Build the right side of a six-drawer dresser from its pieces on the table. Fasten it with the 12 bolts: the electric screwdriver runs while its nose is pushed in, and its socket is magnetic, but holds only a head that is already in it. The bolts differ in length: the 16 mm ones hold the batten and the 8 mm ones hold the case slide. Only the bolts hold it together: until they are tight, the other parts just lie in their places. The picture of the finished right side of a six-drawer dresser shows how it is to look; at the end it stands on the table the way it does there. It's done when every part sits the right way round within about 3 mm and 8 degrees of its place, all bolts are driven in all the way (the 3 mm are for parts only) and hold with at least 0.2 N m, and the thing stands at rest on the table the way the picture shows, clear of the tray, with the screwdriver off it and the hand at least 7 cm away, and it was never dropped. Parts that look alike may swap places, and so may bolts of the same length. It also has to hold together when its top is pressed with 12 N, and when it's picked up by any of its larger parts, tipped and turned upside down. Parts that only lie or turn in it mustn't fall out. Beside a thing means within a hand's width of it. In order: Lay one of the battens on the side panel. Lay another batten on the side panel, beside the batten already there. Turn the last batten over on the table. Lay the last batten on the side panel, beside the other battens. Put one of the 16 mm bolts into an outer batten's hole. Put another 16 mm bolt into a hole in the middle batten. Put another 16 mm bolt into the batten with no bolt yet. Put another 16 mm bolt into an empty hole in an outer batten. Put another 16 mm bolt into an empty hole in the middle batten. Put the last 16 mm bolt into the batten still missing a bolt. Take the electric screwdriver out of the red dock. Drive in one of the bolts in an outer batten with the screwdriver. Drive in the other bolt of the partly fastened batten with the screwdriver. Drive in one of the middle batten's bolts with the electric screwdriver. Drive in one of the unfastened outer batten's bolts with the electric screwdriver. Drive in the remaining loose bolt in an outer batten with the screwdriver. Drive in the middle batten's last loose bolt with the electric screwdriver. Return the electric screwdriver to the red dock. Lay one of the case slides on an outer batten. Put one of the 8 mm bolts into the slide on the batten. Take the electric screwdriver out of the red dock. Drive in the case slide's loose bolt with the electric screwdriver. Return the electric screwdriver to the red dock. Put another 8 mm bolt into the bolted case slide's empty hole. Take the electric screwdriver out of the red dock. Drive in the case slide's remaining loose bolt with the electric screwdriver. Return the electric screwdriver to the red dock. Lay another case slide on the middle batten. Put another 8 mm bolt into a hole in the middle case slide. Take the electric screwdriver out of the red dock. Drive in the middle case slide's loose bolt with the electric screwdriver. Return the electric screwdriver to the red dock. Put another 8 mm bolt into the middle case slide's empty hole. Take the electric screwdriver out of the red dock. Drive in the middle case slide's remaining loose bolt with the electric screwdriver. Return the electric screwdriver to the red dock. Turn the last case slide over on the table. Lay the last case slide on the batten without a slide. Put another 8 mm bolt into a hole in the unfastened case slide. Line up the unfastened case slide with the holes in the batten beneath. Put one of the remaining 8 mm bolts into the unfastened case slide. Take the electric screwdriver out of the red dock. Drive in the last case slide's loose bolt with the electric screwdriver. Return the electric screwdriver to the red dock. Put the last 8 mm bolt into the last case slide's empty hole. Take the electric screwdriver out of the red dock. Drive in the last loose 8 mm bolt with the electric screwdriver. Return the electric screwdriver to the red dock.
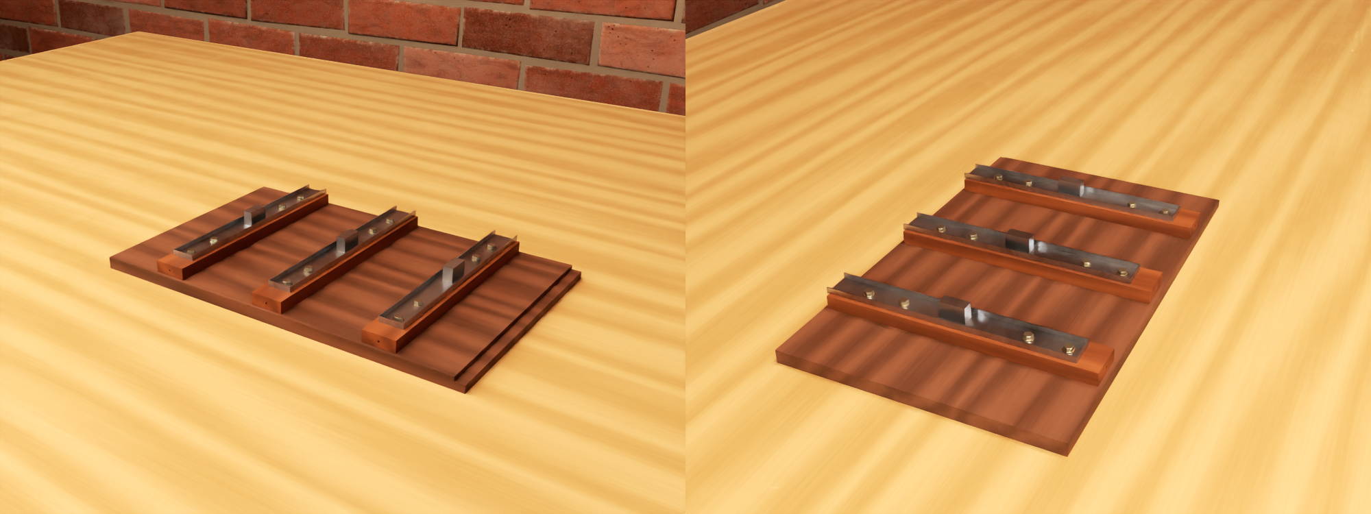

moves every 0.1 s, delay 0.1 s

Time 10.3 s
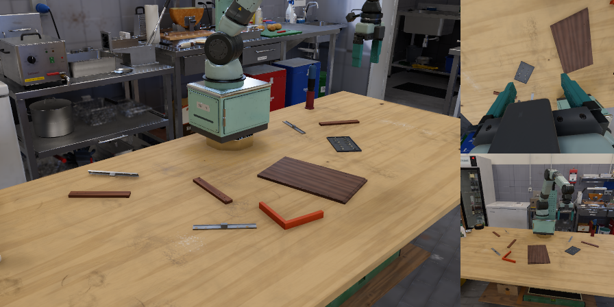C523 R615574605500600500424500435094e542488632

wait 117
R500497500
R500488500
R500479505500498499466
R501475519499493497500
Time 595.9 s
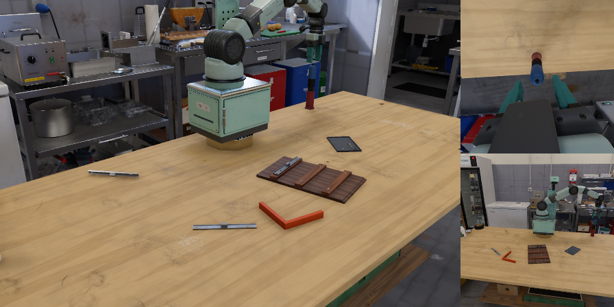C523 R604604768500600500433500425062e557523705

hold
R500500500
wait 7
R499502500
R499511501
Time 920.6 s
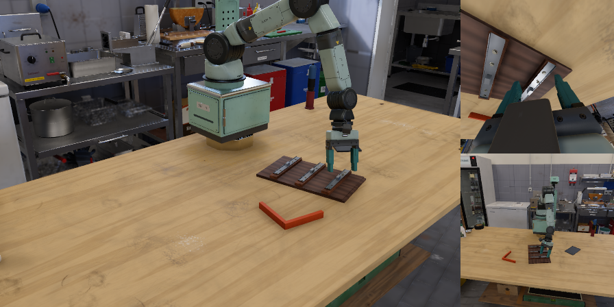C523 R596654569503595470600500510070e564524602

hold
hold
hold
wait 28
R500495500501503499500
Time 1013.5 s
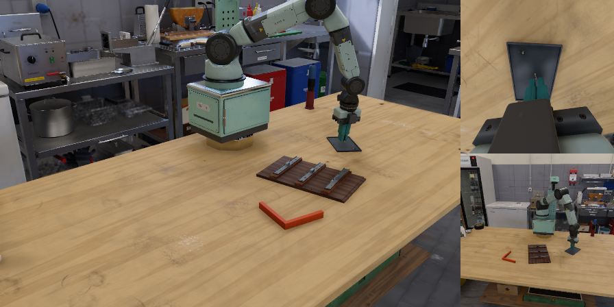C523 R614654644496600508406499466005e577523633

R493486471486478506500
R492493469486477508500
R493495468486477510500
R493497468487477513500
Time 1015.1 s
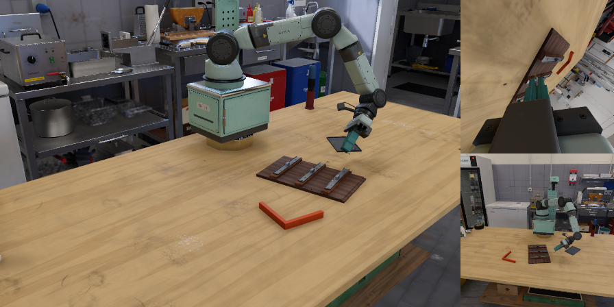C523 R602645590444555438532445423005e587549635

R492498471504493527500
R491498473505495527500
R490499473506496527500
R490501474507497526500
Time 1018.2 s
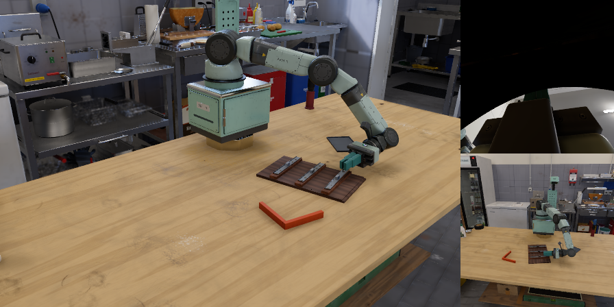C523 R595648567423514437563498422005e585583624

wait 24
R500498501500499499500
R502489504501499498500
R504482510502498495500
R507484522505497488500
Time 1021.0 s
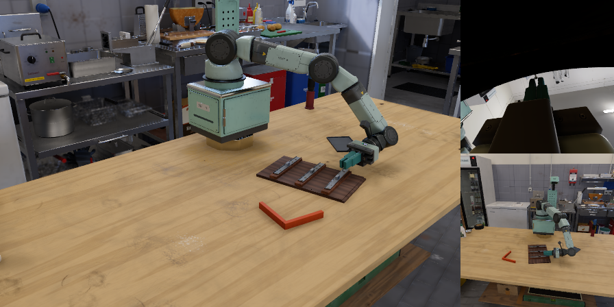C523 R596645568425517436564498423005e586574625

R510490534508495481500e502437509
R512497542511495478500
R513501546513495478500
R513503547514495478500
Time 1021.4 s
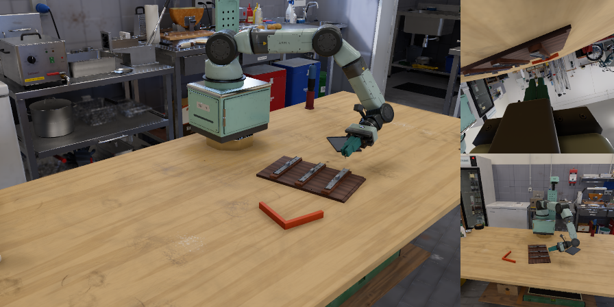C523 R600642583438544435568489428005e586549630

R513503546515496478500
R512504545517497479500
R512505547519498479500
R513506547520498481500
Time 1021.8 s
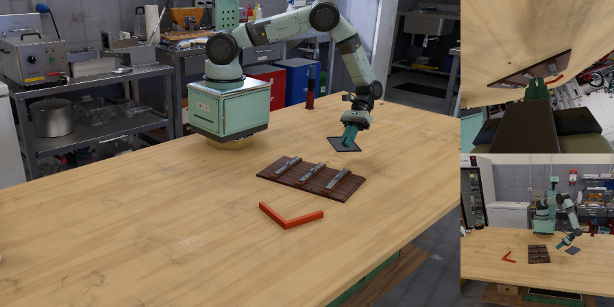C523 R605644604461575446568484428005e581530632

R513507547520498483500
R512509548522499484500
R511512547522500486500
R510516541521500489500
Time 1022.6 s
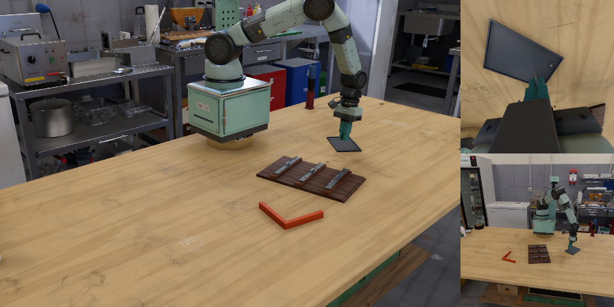C523 R614655637494600494566499425005e577528623

R501512501
hold
hold
R500500499
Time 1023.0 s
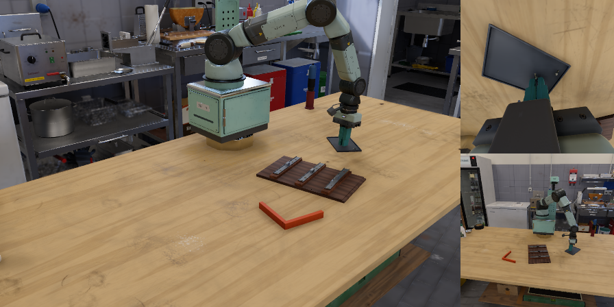C523 R614659638495600495566500425005e578530623

hold
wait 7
R500501500
R500502500
R500503500
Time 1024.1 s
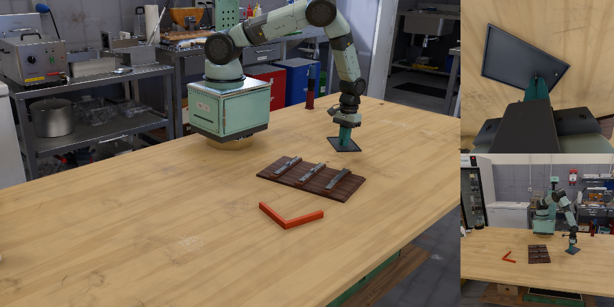C523 R614659638495600495566500425005e578530623

R500503500
R499502500
hold
hold
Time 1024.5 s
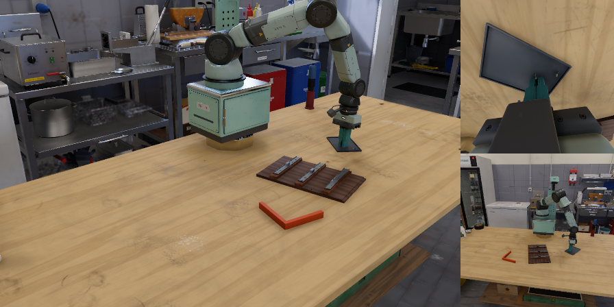C523 R614660638495600495566500425005e579531623

hold
hold
R500500500500500500514
R500500500500500500507
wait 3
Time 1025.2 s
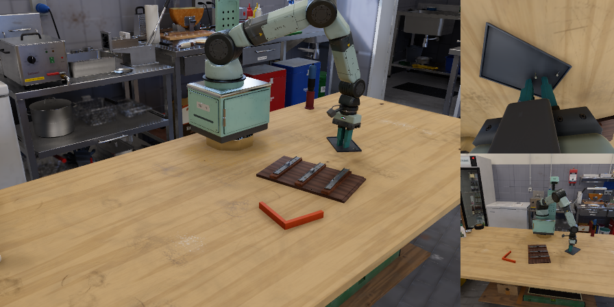C523 R614660638495600495566500425013e579531623

hold
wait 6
R500498500
R500495500500500500514
R501492500
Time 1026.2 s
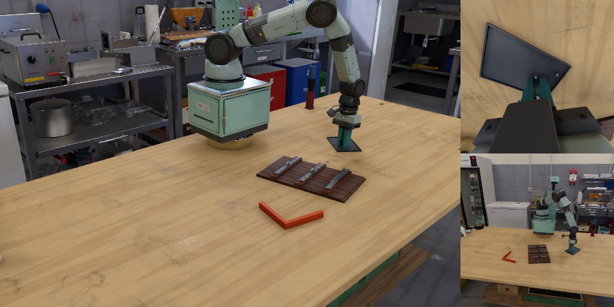C523 R614659638495600495566500425012e578530623

R501490500
R500492500
hold
hold
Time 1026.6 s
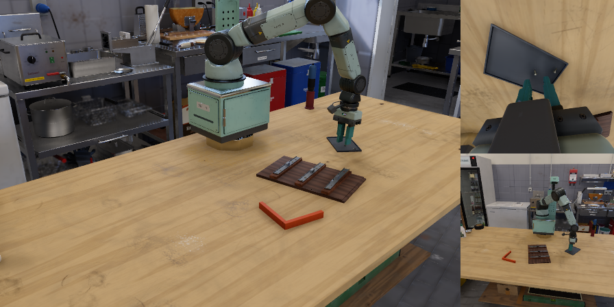C523 R614656638495600495566500425026e577528623

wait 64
R500494500
R499484500500500500510
R496475490500499500500
R492472475501498500500
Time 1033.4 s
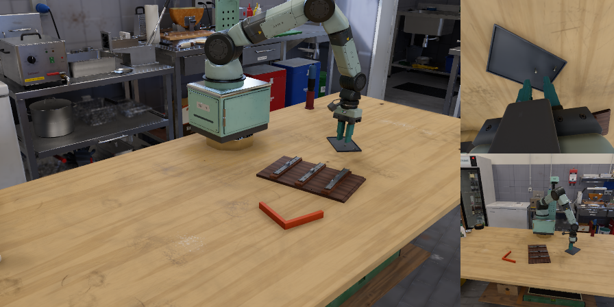C523 R613652638495600495566500425026e574523621

R489475462502497500500
R487481455502496500500e473488463
R485488452501495500500
R483493451501495500500
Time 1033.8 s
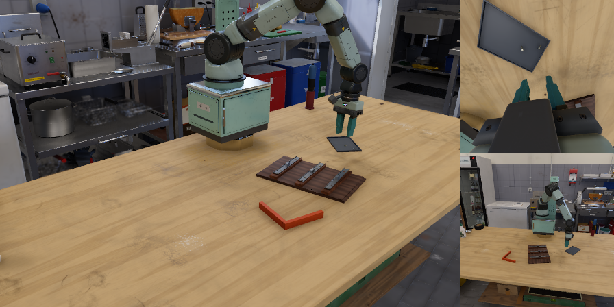C523 R608642620496600497570501428036e563517607

R484496450502495499500
R486497450502495499500
R486498448501495499500
R486499448500495499500
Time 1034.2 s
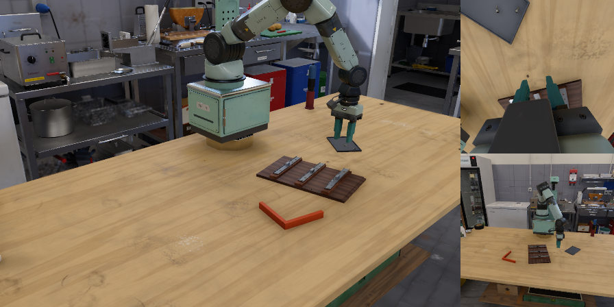C523 R602640599497600499575502434036e552517593

R484501447500495499500
R484504449501495499500
R485506451501495499500
R486508452500496499500
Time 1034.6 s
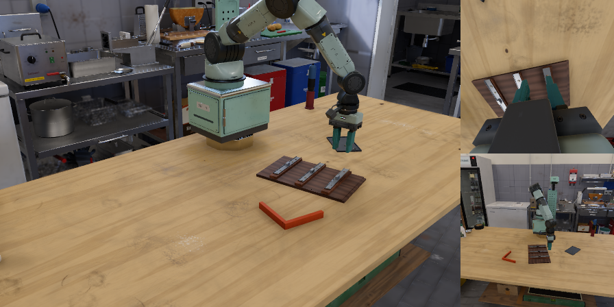C523 R595641576498600500580501440036e541522581

R488512460499497499500
R489515472500498499500
R493515485500499499500
R497514493
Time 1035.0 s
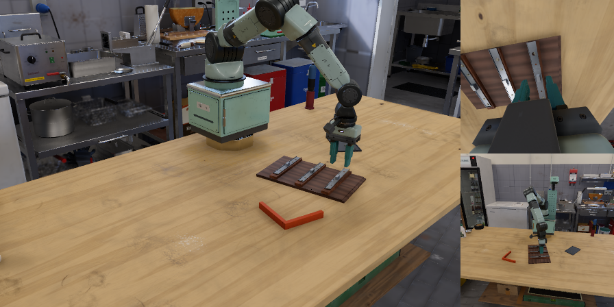C523 R591645562500600500582500443036e536527576

R499509498
hold
hold
hold
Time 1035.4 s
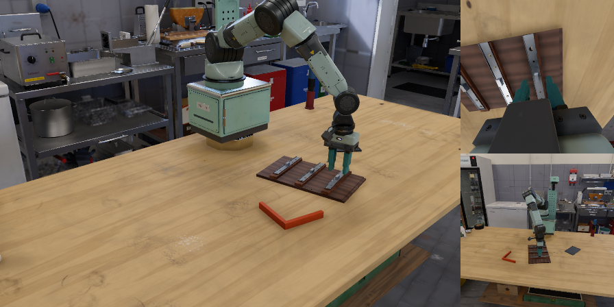C523 R590649560500600500583500443036e536530574

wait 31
R500504501500500500494
R499510501501500500500
R499514501e499512494
R500513501
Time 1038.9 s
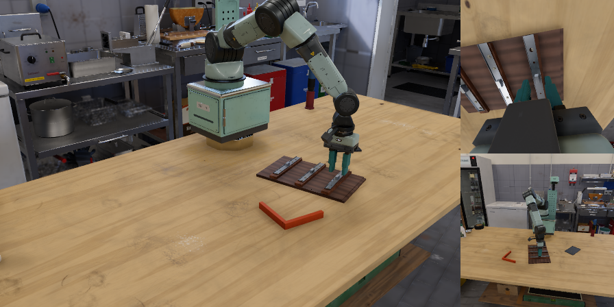C523 R589652560500600501582500443030e537533573

R500509501
R500505500
hold
hold
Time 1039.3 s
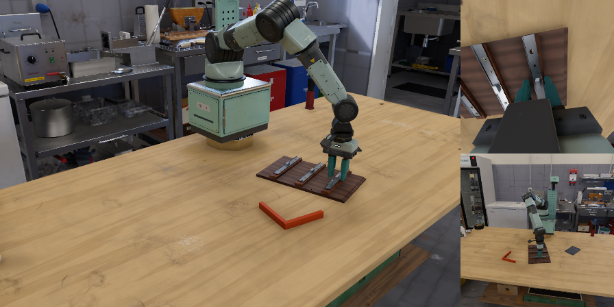C523 R590655560500600501582500443030e537535573

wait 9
R500499499
R500498498
hold
hold
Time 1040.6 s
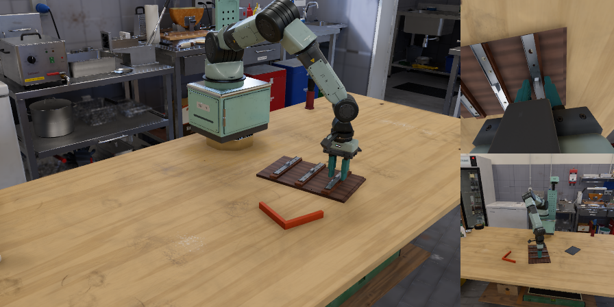C523 R590655560500600501583500443030e537535573

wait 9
R500500500500500500470
hold
hold
hold
hold
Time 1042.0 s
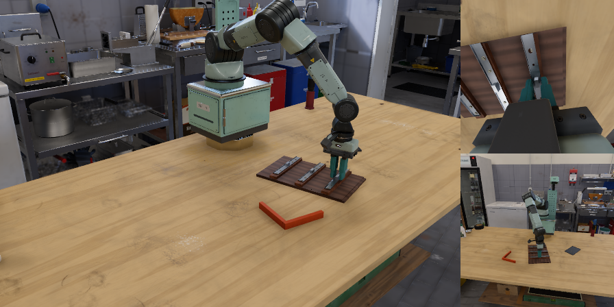C523 R590655560500600501582500443007e537535573

hold
hold
hold
hold
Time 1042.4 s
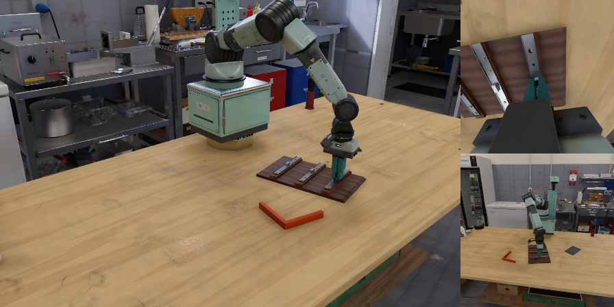C523 R590655560500600501582500443007e537535573

hold
hold
hold
hold
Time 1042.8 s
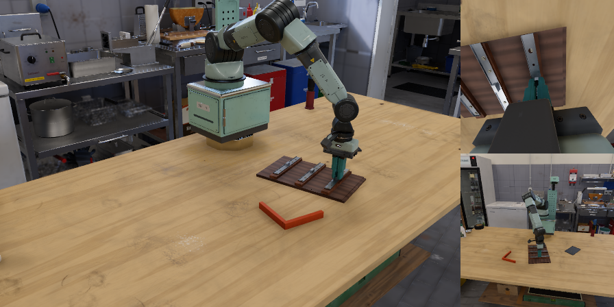C523 R590655560500600501582500443007e537535573

hold
hold
hold
hold
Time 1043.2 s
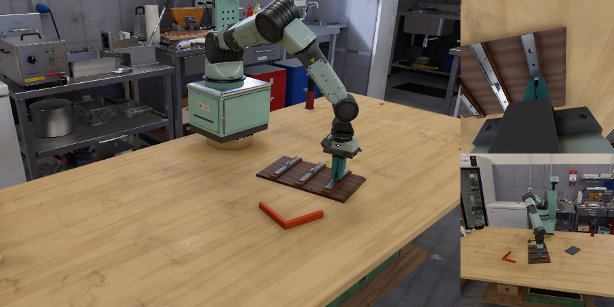C523 R590655560500600501582500443007e537535573

hold
hold
hold
hold
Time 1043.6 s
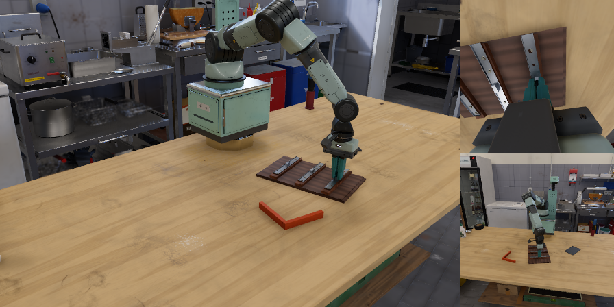C523 R590655560500600501582500443007e537535573

hold
hold
hold
hold
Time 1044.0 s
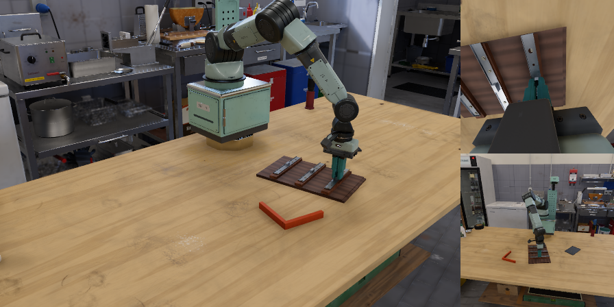C523 R590655560500600501582500443007e537535573

hold
hold
hold
hold
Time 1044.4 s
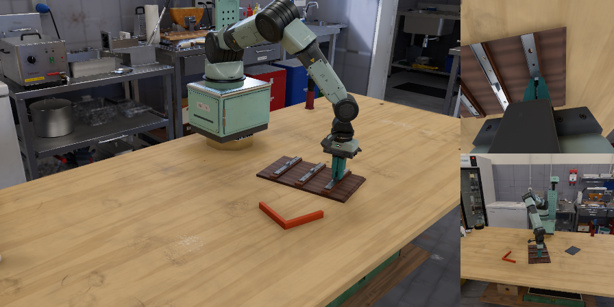C523 R590655560500600501582500443007e537535573

hold
hold
hold
hold
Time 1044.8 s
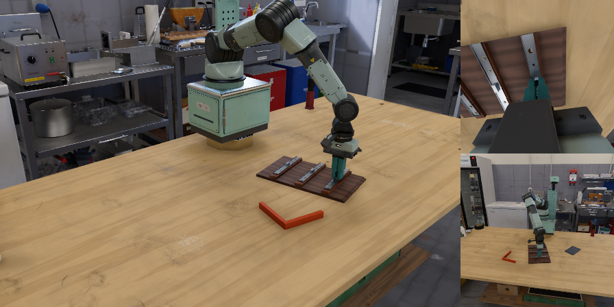C523 R590655560500600501582500443007e537535573

hold
hold
hold
hold
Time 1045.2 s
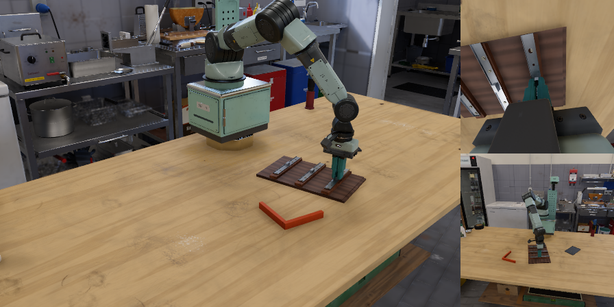C523 R590655560500600501582500443007e537535573

hold
hold
hold
hold
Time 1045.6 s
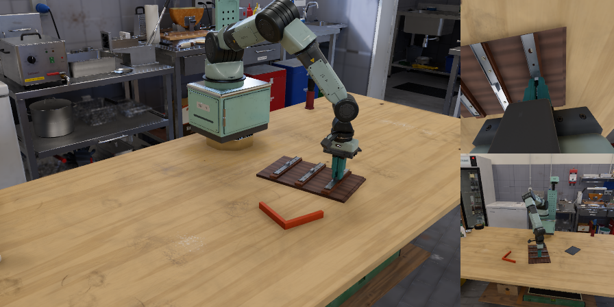C523 R590655560500600501582500443007e537535573

R500499500
R500498500
R500497500
hold
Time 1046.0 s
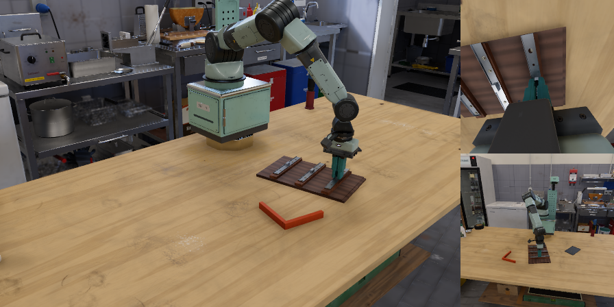C523 R590654560500600501582500443007e537534573

R500498500
hold
R500499500
hold
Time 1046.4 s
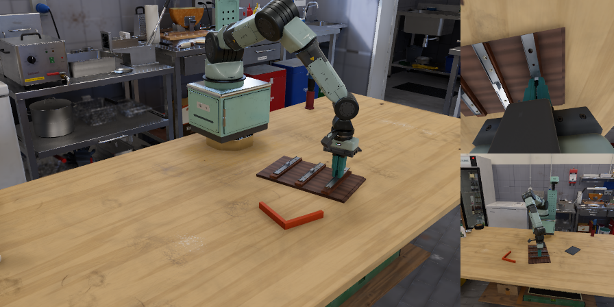C523 R590654560500600501582500443007e537534573

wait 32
R501500500500501500500
hold
R501501500500502500500
hold
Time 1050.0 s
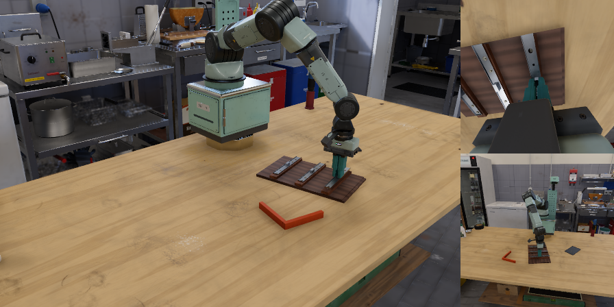C523 R590654560500600501581500442007e537534573

R501501500499501501500
hold
R500501500500500500500
hold
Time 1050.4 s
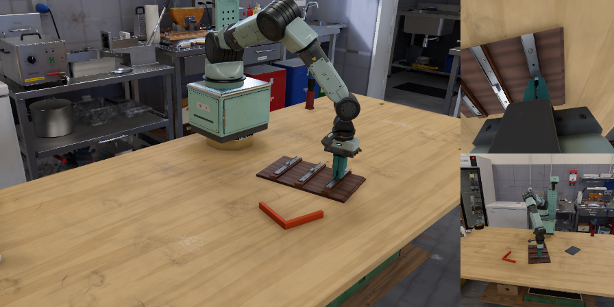C523 R590654560500600500581500441007e538534573

R500501500
R501501500
R500501500
R500501500
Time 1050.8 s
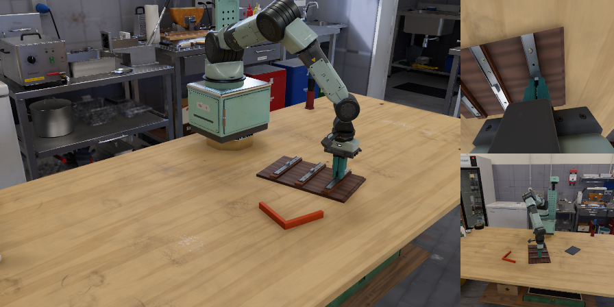C523 R590655560500600500581500441007e538535573

R500501500
R500501500
R500501500
hold
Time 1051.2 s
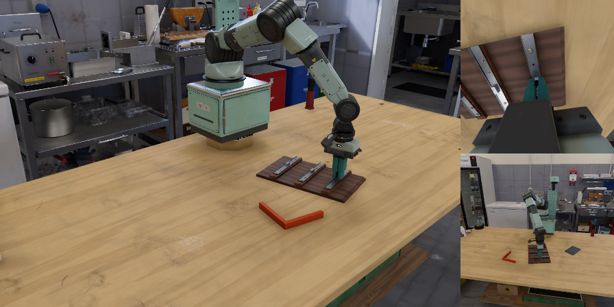C523 R590655560500600500581500441007e538535573

R500501500
hold
hold
hold
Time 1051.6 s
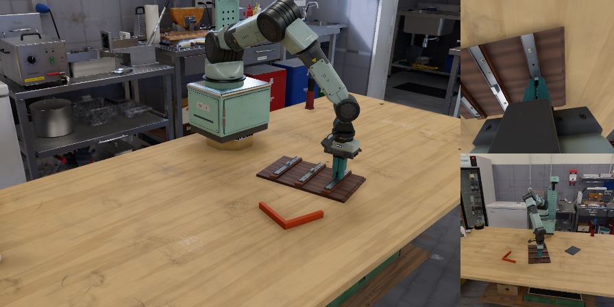C523 R590655560500600500581500441007e538535573

hold
hold
R500501500500498500500
R500501500500497500500
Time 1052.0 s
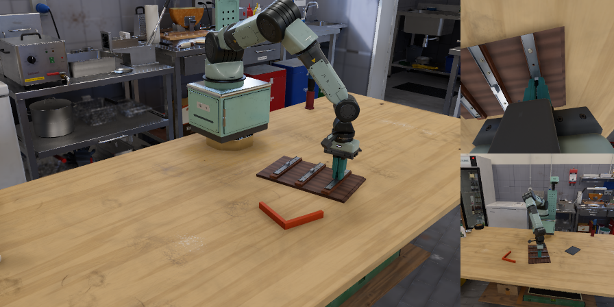C523 R590655560500600500582501442007e538535573

hold
R500501500500500500500
R501501500500503500500
R501501500500505500500
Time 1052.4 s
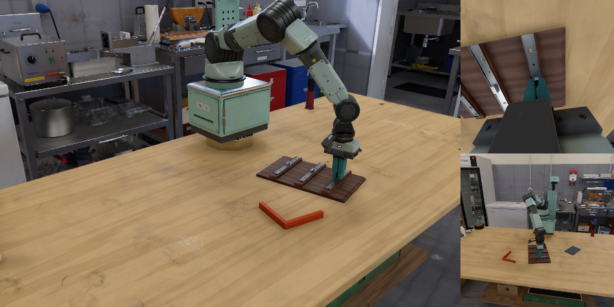C523 R590655560499600500581501442007e538535573

R500501501500504500500
hold
R501501500500498500500
R501501500500495500500
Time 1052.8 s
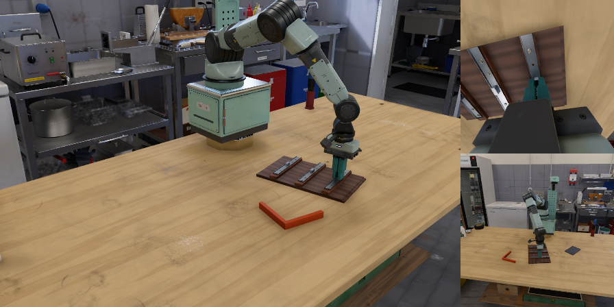C523 R590655560499600500581501441007e538535573

R500501500
R500501500500499499500
R500501499500503499500
R500501499500505500500
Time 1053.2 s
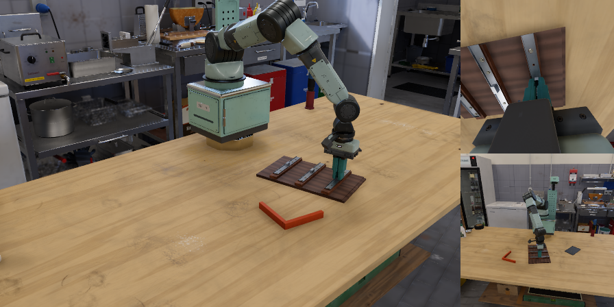C523 R590655560500600500581500442007e538535573

R500501499500504500500
hold
R500501499500498500500
R500501499500496500500
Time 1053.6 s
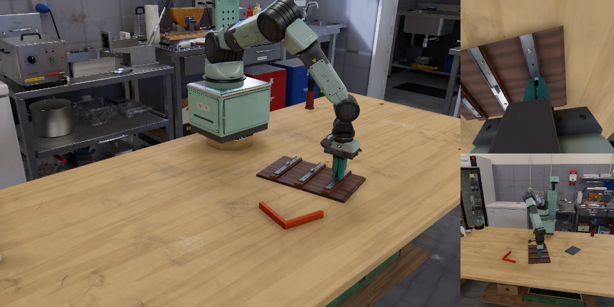C523 R590655560499600500581501441007e538535573

R500501500500497500500
hold
R500501500500502500500
R500501500500503500500
